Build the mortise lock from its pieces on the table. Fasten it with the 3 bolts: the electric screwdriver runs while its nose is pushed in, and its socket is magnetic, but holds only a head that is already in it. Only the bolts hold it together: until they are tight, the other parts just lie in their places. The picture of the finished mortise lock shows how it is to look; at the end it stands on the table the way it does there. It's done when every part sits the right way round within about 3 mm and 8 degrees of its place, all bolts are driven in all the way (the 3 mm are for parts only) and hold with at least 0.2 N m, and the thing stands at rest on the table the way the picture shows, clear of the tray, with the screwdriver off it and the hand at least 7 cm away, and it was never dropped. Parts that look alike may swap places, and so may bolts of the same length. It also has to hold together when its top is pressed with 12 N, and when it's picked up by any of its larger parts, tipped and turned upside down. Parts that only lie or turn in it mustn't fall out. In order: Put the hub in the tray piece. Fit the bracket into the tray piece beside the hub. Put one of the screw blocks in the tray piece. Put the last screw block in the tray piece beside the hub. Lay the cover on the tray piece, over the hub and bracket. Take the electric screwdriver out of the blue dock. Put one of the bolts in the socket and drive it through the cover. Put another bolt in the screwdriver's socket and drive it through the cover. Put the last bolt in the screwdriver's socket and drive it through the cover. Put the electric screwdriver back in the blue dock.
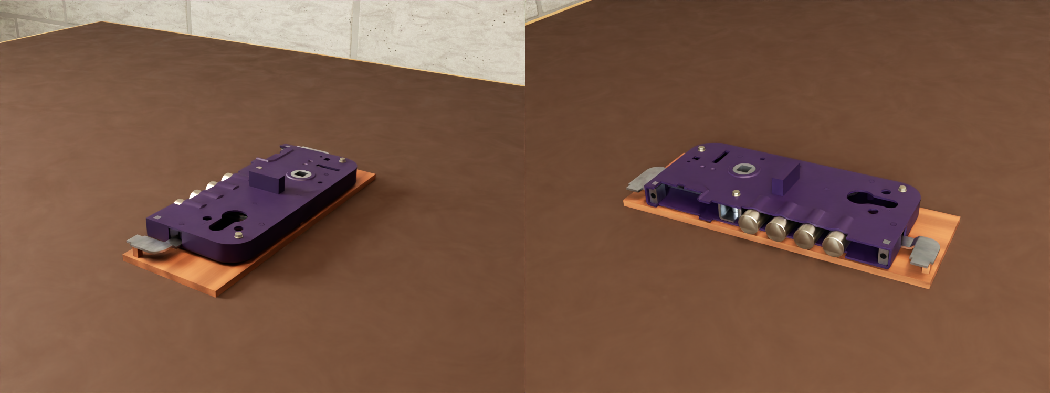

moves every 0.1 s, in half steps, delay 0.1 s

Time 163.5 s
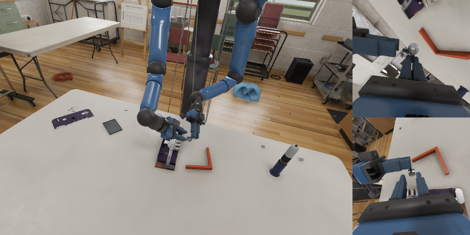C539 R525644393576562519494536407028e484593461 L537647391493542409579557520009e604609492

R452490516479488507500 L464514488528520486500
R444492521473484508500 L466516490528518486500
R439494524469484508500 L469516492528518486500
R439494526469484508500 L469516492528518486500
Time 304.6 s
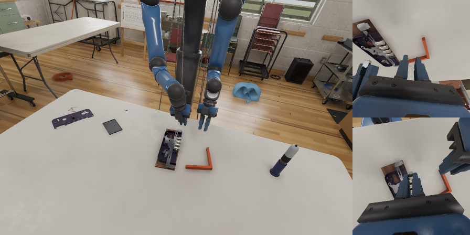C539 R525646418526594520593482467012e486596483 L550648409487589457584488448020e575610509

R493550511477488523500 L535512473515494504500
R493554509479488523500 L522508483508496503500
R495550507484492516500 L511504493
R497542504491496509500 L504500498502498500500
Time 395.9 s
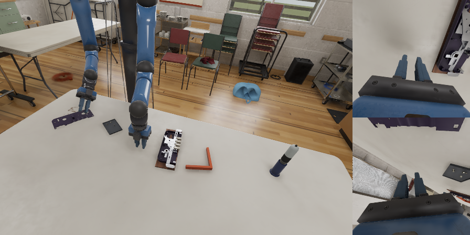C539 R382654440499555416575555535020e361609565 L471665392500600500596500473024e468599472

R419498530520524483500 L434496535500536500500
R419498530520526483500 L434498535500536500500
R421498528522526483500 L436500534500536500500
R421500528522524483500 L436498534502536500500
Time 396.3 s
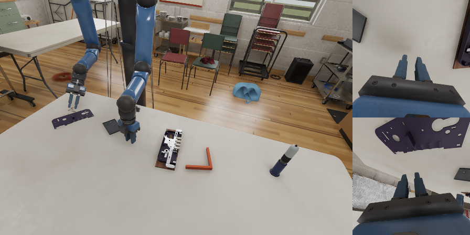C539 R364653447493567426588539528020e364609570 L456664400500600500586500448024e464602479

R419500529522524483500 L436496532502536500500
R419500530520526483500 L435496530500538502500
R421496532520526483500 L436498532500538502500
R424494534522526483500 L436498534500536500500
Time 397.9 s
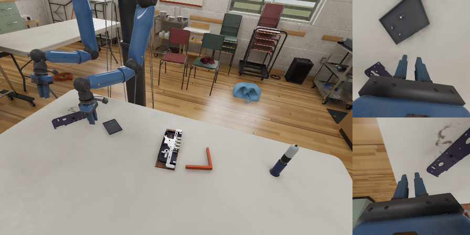C539 R319652466496594466599500486020e365611551 L399663430501600500489500401024e448605493

L436496532500536500500
L436496532500536500500
L434498533500536502500
L432498535502536502500
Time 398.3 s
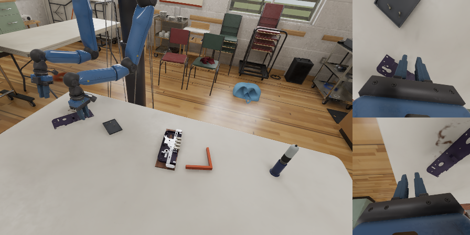C539 R319652466495594466599500486020e365611551 L384662437501600499462500408024e442604493

L434496537502536500500
L436496536500536500500
L438498534500536500500
L443500529500534500500
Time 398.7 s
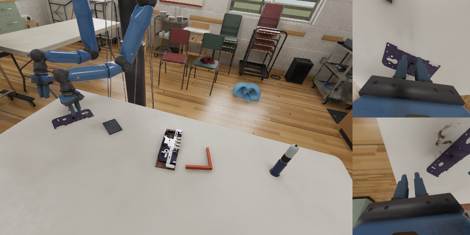C539 R319652466495594466599500487020e365611551 L369662445501600500437501422024e434601493

L453504526500530502500
L466512518500520502500
R500498500 L481524510
L493524505500502500500
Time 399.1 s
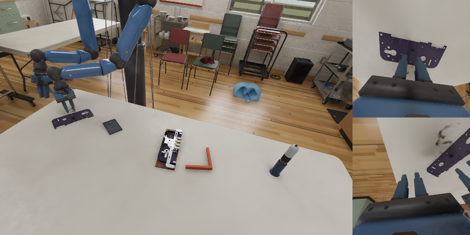C539 R319652466495594466599500487020e365611551 L359663451501600500422501437024e427597493

hold
hold
hold
hold
hold
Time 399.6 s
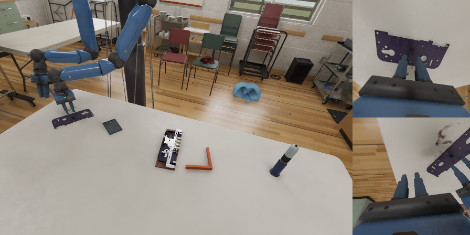C539 R319652466495594466599500487020e365611551 L358666451501600500421501438024e426597493

hold
hold
hold
hold
hold
hold
L500500500
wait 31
L500504500
L502516500
L504526499500500502500
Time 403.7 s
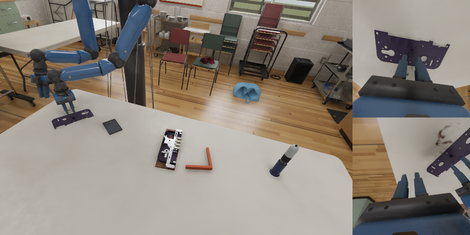C539 R319652466495594466599500487020e365611551 L358667451501600500421501438024e425597492

L502526500
L502524500
L500520500
L500516502
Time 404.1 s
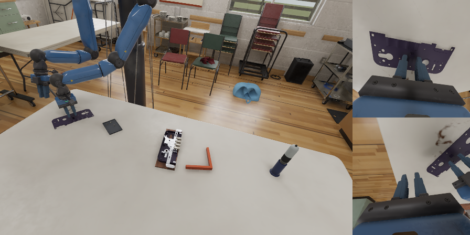C539 R319652466495594466599500487020e365611551 L358673451500600500421500438024e425596492

L500514502
L500514502
hold
hold
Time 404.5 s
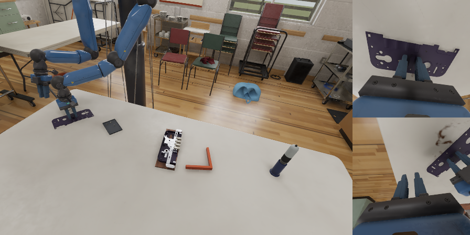C539 R319652466495594466599500487020e365611551 L358676452500600500421500438024e425596492

L500500500500500500476
hold
hold
hold
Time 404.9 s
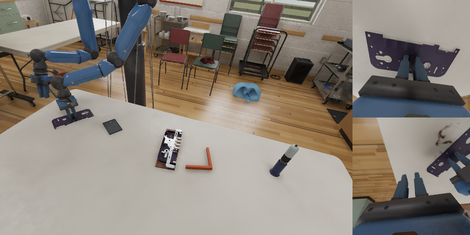C539 R319652466495594466599500487020e365611551 L358676452500600500421500438011e424596492

hold
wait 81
L502490500
L502470500
L504450498
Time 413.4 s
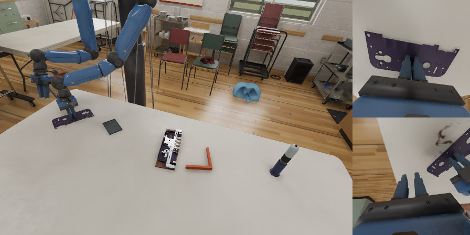C539 R319652466495594466599500487020e365611551 L359676452500600500422500438010e425596492

L513436494
L535440489500496500500
L564456482500490500500
L585474473500486502500
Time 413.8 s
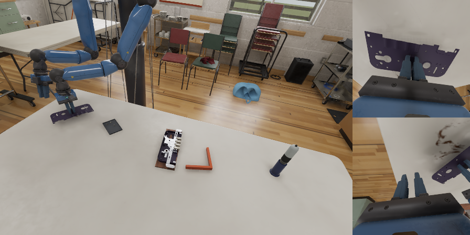C539 R318652466496594466599500487020e365611551 L361665451500600500422500438010e430599494

L595486468500486502500
L598492465500488500500
L596492465498486500500
L595492468498486500500
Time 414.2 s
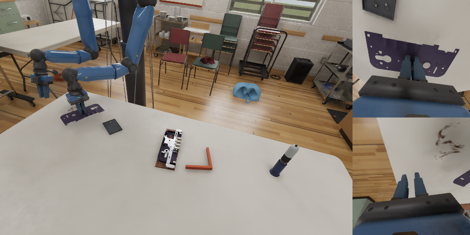C539 R319652466496594466599500487020e365611551 L382660443499600500429499430010e443605496

L597492467500486500500
L598492465500486500500
L596494465500488500500
L597496467500488500500
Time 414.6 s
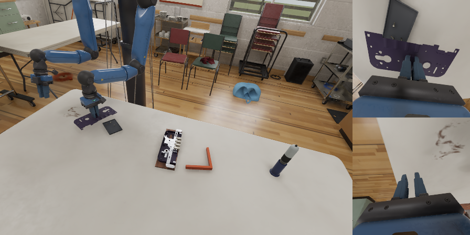C539 R319652466496594466599500487020e365611551 L401658437498600499436498423010e454608500

L597496467498486500500
L597496467498486500500
L597494467500486500500
L598494465500486500500
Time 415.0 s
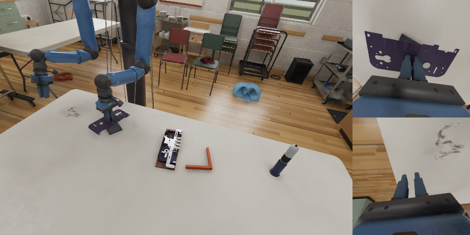C539 R319652466496594466599500487020e365611551 L423658430497600499444497417010e460609502

L598496465500488500500
L599496467500488500500
L601496467498486500500
L601494467498486500500
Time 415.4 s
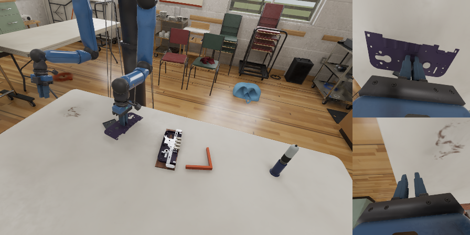C539 R319652466496594466599500487020e365611551 L444657422496600499452497412010e464609500

L599492467500486500500
L599492467500486500500
L599492467500488500500
L599492467500488500500
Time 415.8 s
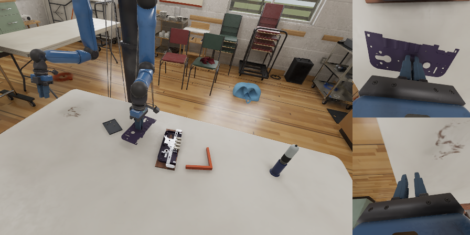C539 R319652466496594466599500487020e365611551 L469656414495600498464496407010e468608495

L599490469498486500500
L597492469498486500500
L599494467500486500500
L590498466500488500500
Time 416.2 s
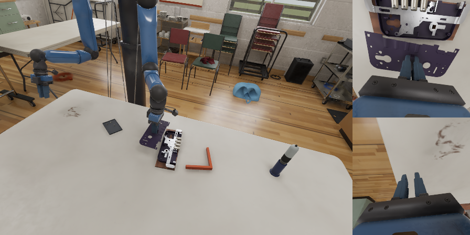C539 R319652466496594466599500487020e365611551 L491655408494600497473496404010e475605487

L577506470500488500500
L556516479498490500500
L531528490
L514536496500500498500
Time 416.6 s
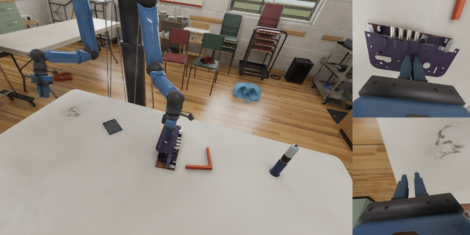C539 R319652466495594466599500487020e365611551 L508657401493600497482496402010e483600478

L504536499
L500526500
L500512500
L500500500
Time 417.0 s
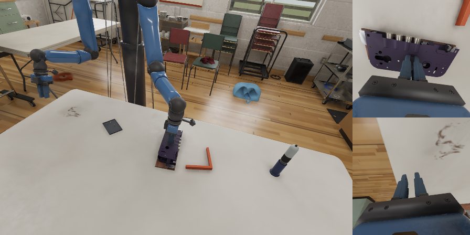C539 R319652466495594466599500487020e365611551 L509665401494600497482496402010e484600477

hold
hold
hold
hold
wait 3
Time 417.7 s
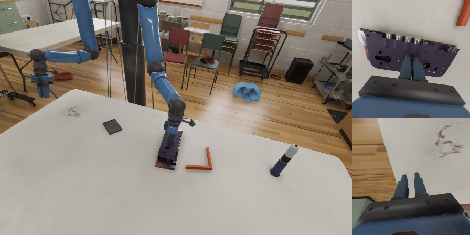C539 R319652466495594466599500487020e365611551 L509666401494600497482496402010e484600477

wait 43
L500496502498500502500
L500492502493500509500
L501488504489500511500
L502488504489500511500
L502492504493500509500
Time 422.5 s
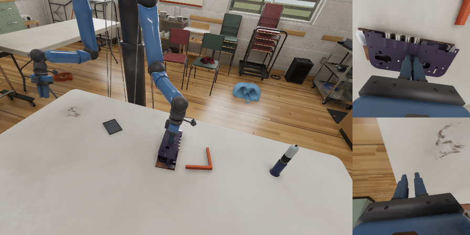C539 R319652466495594466599500487020e365611551 L510664401489599492482491402010e484600479

L500498502497500504500
L500502500
L498504498
L498502498
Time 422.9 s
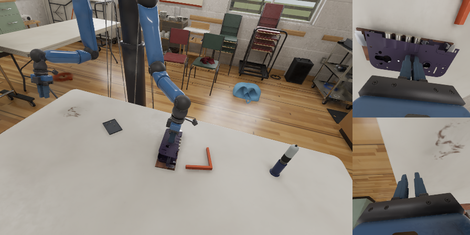C539 R319652466495594466599500487020e365611551 L510664401485598489482486402010e485601480

hold
L498498498
L496498499
L494498499
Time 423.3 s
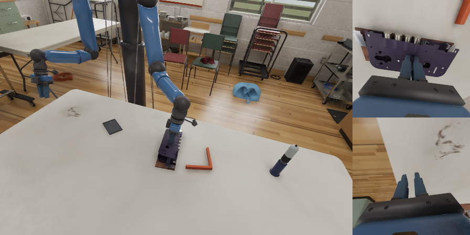C539 R319652466495594466599500487020e365611551 L509665401485598490482487402010e485601480

L494500499
L496502497502500500500
L498506496506500497500
L500510498507498493500
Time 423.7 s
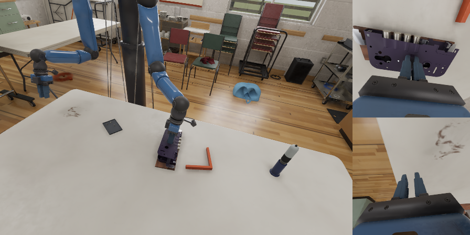C539 R319652466495594466599500487020e365611551 L509665401486598490482488402010e484601479

L500512500507498489500
L500510500505500489500
L500506500501500492500
L502504502499498494500
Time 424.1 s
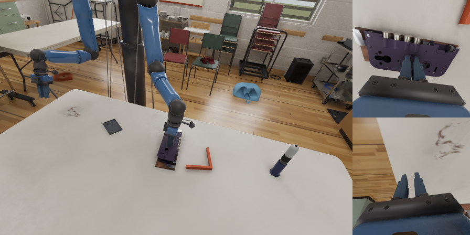C539 R319652466495594466599500487020e365611551 L509668400493600497482495402010e483599477

L504504501499500494500
hold
L498502500498500498500
L496500501
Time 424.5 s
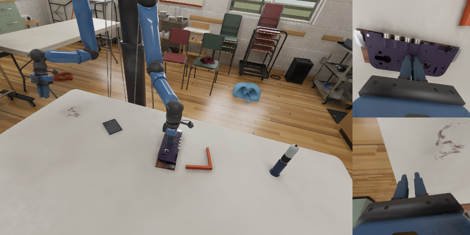C539 R319652466495594466599500486020e365611551 L509669400498600497482497402010e483600477

L502500502
hold
L498500500
L496500501
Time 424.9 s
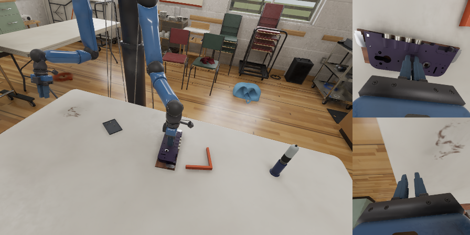C539 R319652466495594466599500487020e365611551 L509669401498600497482497402010e483600477

L500500500
hold
L498500500
hold
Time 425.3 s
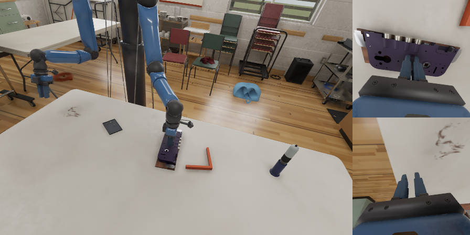C539 R319652466495594466599500487020e365611551 L509669401498600497482497402010e482600477

L502500502
hold
L498500502
hold
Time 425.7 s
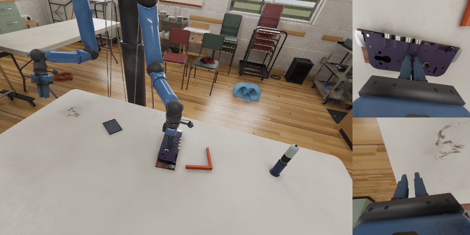C539 R319652466495594466599500486020e365611551 L509669401498600497482497402010e482600477

L502500500
hold
L500502498500500500500
L498502498
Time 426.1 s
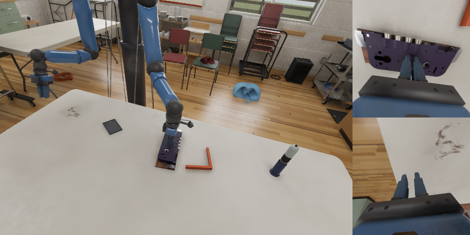C539 R319652466495594466599500486020e365611551 L509669401498600497482497402010e482600477

L499502496500498500500
hold
L498502500498502500500
hold
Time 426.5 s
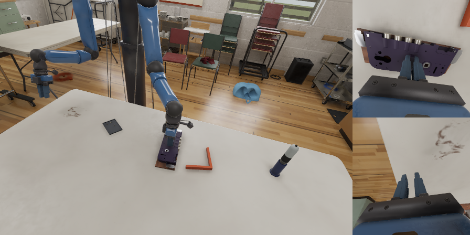C539 R319652466495594466599500487020e365611551 L509670401499600499483498402010e483599476

L500502500500498500500
hold
L498502500500500500500
L498504500500502498500
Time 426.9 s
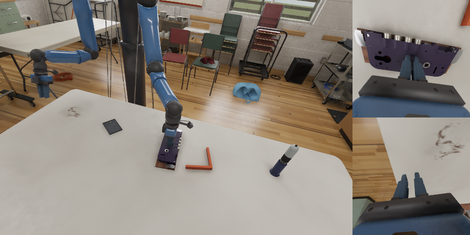C539 R319652466495594466599500487020e365611551 L509670401499600499482499402010e482599476

R500500500 L500504498500498498500
L502504498
L500504500500502500500
L500506500
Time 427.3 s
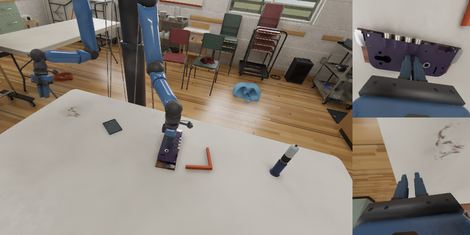C539 R319652466496594466599500487020e365611551 L509670401500600499482499402010e482599476

L502506498502498498500
hold
L500506500500502498500
L498506500
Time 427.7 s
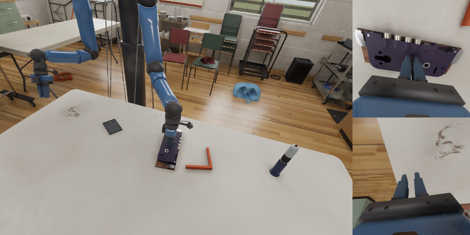C539 R319652466496594466599500486020e365611551 L509670401500600500482500402010e482599475

L500506500
L500506500500500500500
hold
hold
